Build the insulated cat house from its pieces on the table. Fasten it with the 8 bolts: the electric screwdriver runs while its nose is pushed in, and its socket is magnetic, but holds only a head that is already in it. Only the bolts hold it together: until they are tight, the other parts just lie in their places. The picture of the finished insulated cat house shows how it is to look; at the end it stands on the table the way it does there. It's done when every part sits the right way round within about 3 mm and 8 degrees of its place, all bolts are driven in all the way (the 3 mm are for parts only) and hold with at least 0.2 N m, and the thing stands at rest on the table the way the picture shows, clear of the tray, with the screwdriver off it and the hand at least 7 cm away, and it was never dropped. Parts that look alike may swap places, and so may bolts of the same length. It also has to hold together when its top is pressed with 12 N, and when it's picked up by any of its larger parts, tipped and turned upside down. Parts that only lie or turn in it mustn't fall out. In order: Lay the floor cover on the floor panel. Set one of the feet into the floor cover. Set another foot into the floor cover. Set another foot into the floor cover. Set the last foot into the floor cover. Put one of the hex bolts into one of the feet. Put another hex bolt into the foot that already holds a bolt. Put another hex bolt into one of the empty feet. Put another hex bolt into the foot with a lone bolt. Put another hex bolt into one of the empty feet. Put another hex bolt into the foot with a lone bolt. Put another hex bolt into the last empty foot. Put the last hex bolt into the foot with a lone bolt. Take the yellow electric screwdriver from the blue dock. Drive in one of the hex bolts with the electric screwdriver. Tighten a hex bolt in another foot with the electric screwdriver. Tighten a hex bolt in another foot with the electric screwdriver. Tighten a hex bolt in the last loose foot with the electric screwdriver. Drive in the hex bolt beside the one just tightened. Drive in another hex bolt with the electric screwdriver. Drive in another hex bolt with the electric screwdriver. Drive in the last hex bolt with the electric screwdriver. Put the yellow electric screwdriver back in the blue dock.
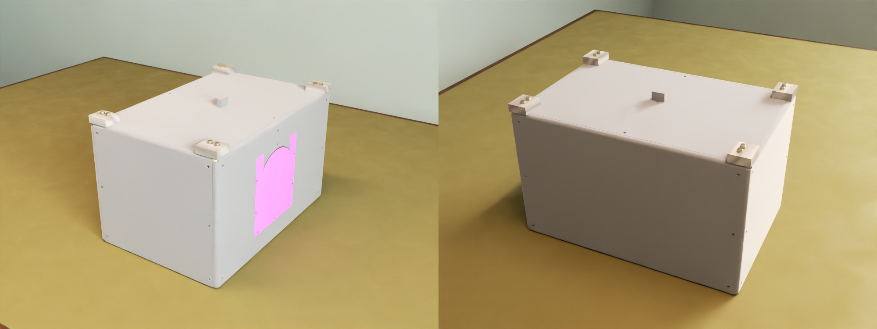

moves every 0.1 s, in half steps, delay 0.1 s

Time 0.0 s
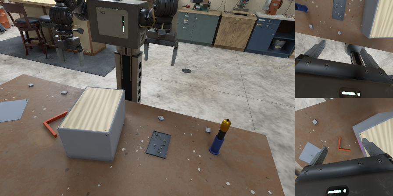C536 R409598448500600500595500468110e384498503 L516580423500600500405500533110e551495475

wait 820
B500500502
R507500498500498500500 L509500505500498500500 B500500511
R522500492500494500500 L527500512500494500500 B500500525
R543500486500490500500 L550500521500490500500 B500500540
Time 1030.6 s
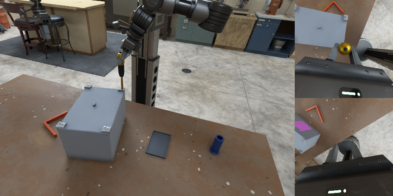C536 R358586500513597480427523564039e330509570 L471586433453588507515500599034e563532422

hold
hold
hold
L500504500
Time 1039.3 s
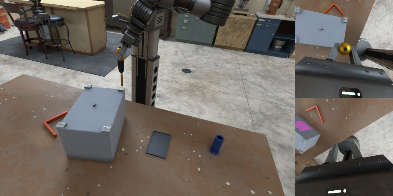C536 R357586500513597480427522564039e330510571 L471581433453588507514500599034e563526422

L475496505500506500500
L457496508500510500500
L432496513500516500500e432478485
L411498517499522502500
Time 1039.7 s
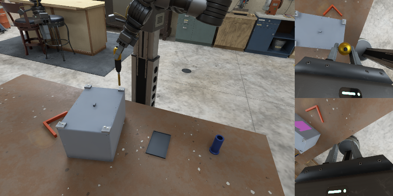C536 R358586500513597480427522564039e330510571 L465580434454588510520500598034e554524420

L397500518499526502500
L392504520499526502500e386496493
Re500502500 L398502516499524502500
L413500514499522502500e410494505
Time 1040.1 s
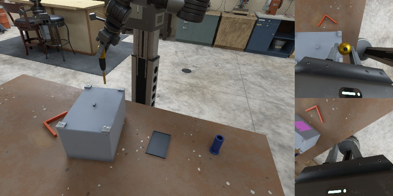C536 R357586500513597480427522564039e330509570 L443580438456588517537500593034e532522418

L436502512502516501500
L455492507500510503500
L478498505499506502500
hold
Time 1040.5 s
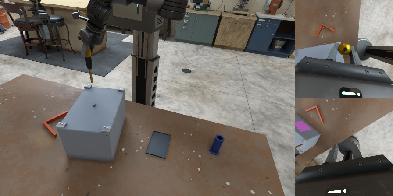C536 R357586500513597480427523564039e330510571 L431581440457588522547500588034e521522419

hold
hold
hold
hold
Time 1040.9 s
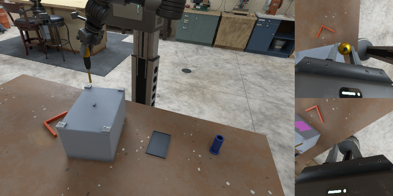C536 R357586500513597480427522564039e330510571 L430581440458588522547501588034e521522419

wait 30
L498498499
L497498497
L494500495
L492500494
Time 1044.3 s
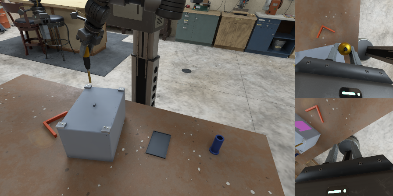C536 R357586500513597480427522564039e330510571 L430581439458588522547501588034e520522419

L492500494
L492500494
L495502496
L498504499
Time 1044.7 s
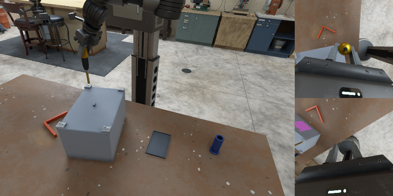C536 R357586500513597480427522564039e330510571 L428582438458588522547501588034e519522419

hold
L501500498
hold
L500500500
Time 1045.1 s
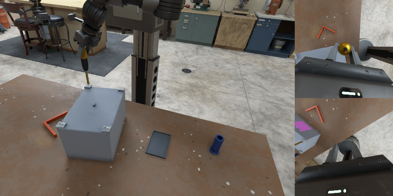C536 R357586500513597480427522564039e330510571 L428583437458588522547501588034e518523419

L500500500
L500500500
hold
L502500501
L502500501
L500500500
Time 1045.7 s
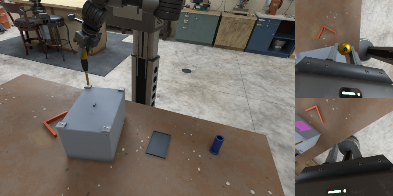C536 R357586500513597480427522564039e330510571 L428583437458588522547501588034e518523419

L500502500
L500498500
hold
hold
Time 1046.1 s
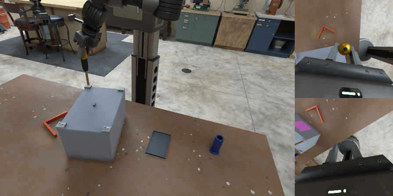C536 R357586500513597480427522564039e330510571 L428583437458588522547501588034e518523419

hold
L502498501
hold
hold
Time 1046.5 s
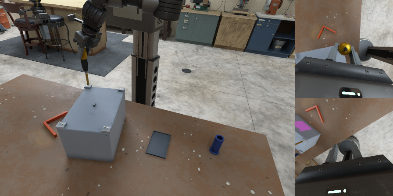C536 R357586500513597480427522564039e330510571 L428583437458588522547501588034e518523419

hold
hold
hold
hold
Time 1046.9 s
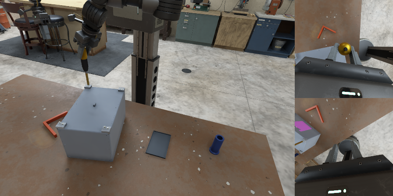C536 R357586500513597480427522564039e330510571 L428583437458588522547501588034e518523419

hold
hold
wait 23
L500498500500494500500
L500500500502480501500
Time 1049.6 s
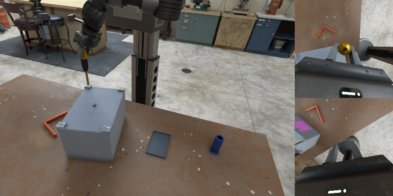C536 R357586500513597480427522564039e330510571 L428583437457588521546501589034e518523419

L500500500502468501500
L501500498500462500500
L500500500500462500500
L500500500500462500500
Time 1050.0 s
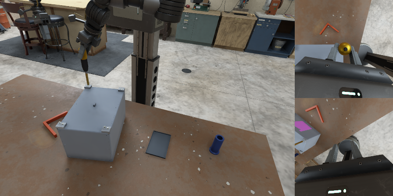C536 R357586500513597480427522564039e330510571 L428583437453588510522501597034e520525419

L500500500500472500500
L500500500502500501500
L502500501500526500500
L502500501500538500500
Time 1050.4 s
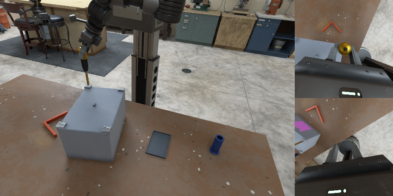C536 R357586500513597480427523564039e330510571 L428583437453588509519501598034e520525419

L500500503500540500500
L500500503500540500500
L500500503500534500500
hold
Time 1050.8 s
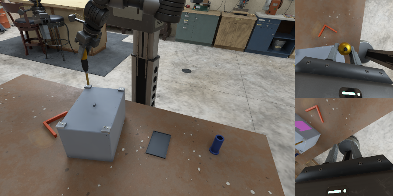C536 R357586500513597480427522564039e330510571 L428583437457588521545501589034e519524419

L500500500500506500500
hold
hold
hold
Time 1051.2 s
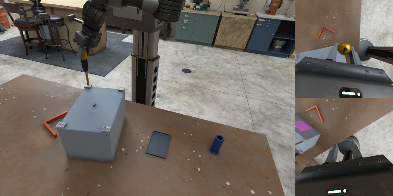C536 R357586500513597480427522564039e330510571 L428583437457588522547501588034e518524419

hold
hold
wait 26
L500500500500496500500
L500500500500484500500
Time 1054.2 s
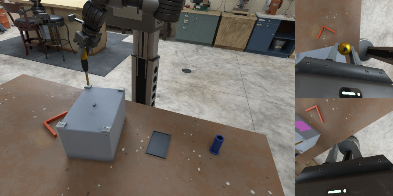C536 R357586500513597480427522564039e330510571 L428583437457588522547501588034e518524419

L500500500500470500500e510500498
L500500500500464500500
L500496497500462500500
L501498498502462501500
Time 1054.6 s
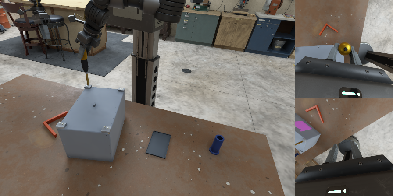C536 R357586500513597480427522564039e330510571 L428584437454588513528501596034e520525419

L498496499502466501500
L499498502500492500500
L500498503500522500500
L502498501500536500500
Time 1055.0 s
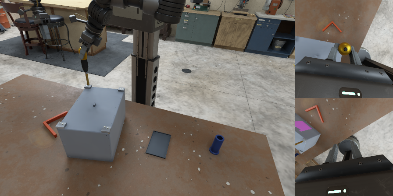C536 R357586500513597480427522564039e330510571 L428584437453588507514500599034e520525419

L502498501502538501500
L500498503499538502500
L502498504499536502500
L500496503500524500500
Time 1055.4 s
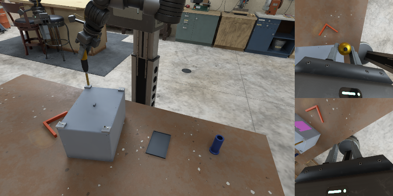C536 R357586500513597480427522564039e330510571 L428584437456588519541501591034e519525419

hold
hold
hold
hold
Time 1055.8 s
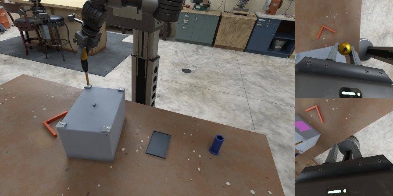C536 R357586500513597480427522564039e330510571 L428583437458588522547500588034e518524419

hold
hold
hold
hold
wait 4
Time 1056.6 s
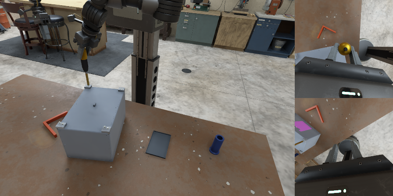C536 R357586500513597480427522564039e330510571 L428583437458588522547500588034e518524419

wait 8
L502500501
L502504501
L502508501
L500512500
hold
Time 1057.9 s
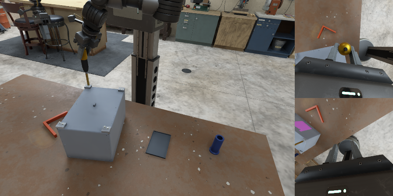C536 R357586500513597480427522564039e330510571 L428584437457588522547501588034e518525419

hold
L500508500
hold
hold
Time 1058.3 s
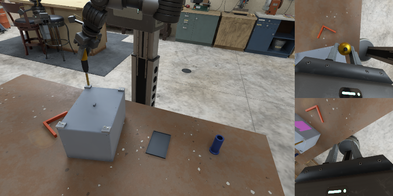C536 R357586500513597480427522564039e330510571 L428584437457588522547501588034e518525419

L500508500
hold
hold
hold
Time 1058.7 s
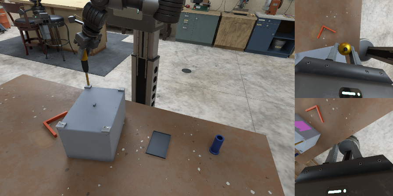C536 R358586500513597480427522564039e330510571 L428585437457588522547501588034e518525419

Le497528500
L500510500
hold
hold
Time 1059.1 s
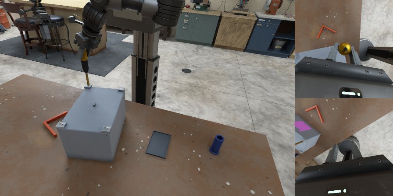C536 R357586500513597480427522564039e330511571 L428585437458588522547500588034e518528419

hold
hold
L500510500
hold
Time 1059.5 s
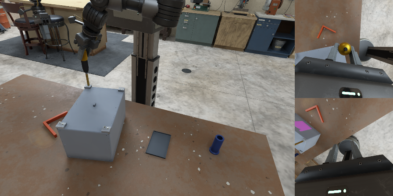C536 R358586500513597480427522564039e330511571 L428585437457588522547501588034e518528419

L500510500
L500510500
hold
L500510500
